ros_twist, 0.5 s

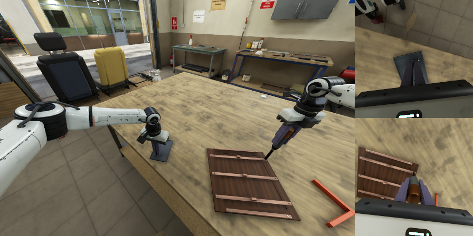R 588 -365 920, 1 -1 -100, 25 -97 1, 30. L 515 200 775, 0 0 -100, 12 99 0, 5. Base. Camera 154 17 1333, 77 15 -62, 20 -98 0

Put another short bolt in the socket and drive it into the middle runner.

right_twist: {linear: {x: 0.001, y: -0.004, z: -0.004}, angular: {x: 0.00, y: 0.00, z: 0.00}}
right_gripper: {position: 0.000}
left_twist: {linear: {x: 0.000, y: 0.000, z: 0.000}, angular: {x: 0.00, y: 0.00, z: 0.00}}
left_gripper: {position: 0.000}
cmd_vel: {linear: {x: 0.000, y: 0.000}, angular: {z: 0.000}}
